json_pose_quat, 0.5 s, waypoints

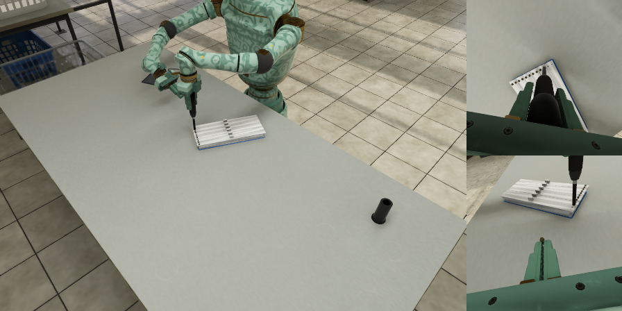R 570 -17 94, -15 85 -50, 98 17 1, 2. L 634 162 163, 1 1 -100, -93 -36 -1, 34. Base. Camera 1276 1114 965, -48 -53 -70, -73 68 -1
{"right": {"position": [0.570, -0.017, 0.094], "rotation": [0.381, -0.556, -0.665, -0.322], "gripper": 0.002}, "left": {"position": [0.634, 0.162, 0.163], "rotation": [0.005, -0.825, 0.566, -0.001], "gripper": 0.034}, "base": [0.000, 0.000, 0.000]}

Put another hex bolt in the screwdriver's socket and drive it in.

{"right": {"position": [0.571, -0.017, 0.094], "gripper": 0.000}, "left": {"position": [0.634, 0.161, 0.159], "rotation": [0.003, -0.821, 0.571, -0.002], "gripper": 0.024}}
